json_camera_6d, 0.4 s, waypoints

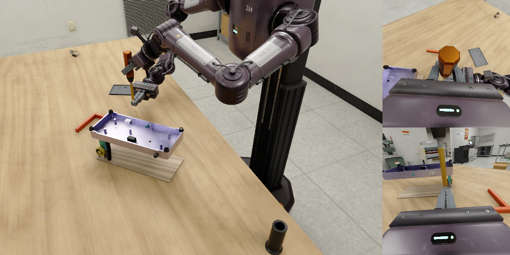R -235 -104 1255, -35 64 -68, -94 -21 28, 2. L -244 -224 1156, -72 35 60, 35 -56 75, 29. Base. Camera 782, 0 -80 -60
{"right": {"position": [-0.235, -0.104, 1.255], "rotation": [-0.034, -0.736, -0.676, -0.937, -0.211, 0.277], "gripper": 0.002}, "left": {"position": [-0.244, -0.224, 1.156], "rotation": [-0.602, -0.747, -0.282, 0.350, -0.565, 0.747], "gripper": 0.029}, "base": [0.000, 0.000, 0.000]}

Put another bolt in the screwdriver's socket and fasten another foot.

{"right": {"position": [-0.235, -0.104, 1.255], "rotation": [-0.032, -0.736, -0.677, -0.938, -0.211, 0.274], "gripper": 0.000}, "left": {"position": [-0.243, -0.222, 1.158], "rotation": [-0.602, -0.747, -0.284, 0.350, -0.565, 0.747], "gripper": 0.020}, "base": [0.000, 0.001, 0.000]}
